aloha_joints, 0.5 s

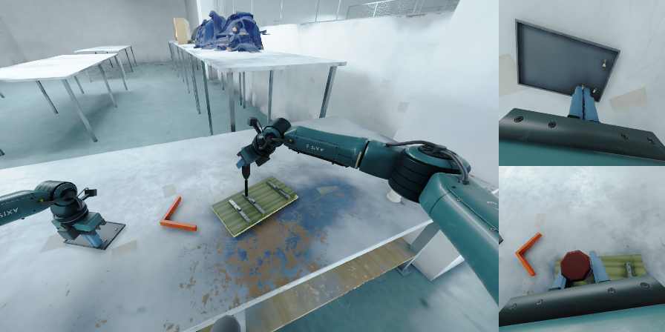R joints 85 23 -89 70 -101 48 10, 664 -45 941, 50 40 -77, 63 -78 1, 30. L joints 79 56 -103 68 -88 67 -1, 512 436 775, 0 0 -100, -24 -97 0, 2. Torso joints 364. Base. Camera 116 -9 1309, 82 -8 -57, -10 -99 0
[1.383, 0.973, -1.805, 1.185, -1.529, 1.169, -0.024, 0.01, 1.480, 0.409, -1.548, 1.227, -1.764, 0.843, 0.181, 0.27, 0.364, 0.000, 0.000, 0.000]

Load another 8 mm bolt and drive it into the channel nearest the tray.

[1.379, 0.969, -1.806, 1.177, -1.528, 1.168, -0.027, 0.00, 1.472, 0.403, -1.551, 1.217, -1.762, 0.838, 0.178, 0.01, 0.363, 0.000, 0.000, 0.000]
